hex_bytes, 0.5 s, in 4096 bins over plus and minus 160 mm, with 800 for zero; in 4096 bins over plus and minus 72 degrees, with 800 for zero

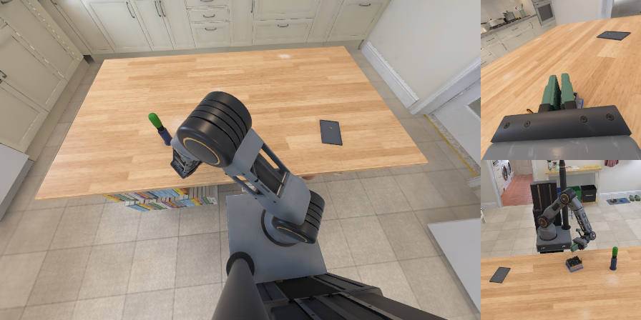R -67 523 383, 68 8 73, 72 6 -69, 7. Base. Camera 654, 0 88 47, 100 0 0

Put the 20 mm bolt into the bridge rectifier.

6EA75F72C89A83F7A0FFF800800800
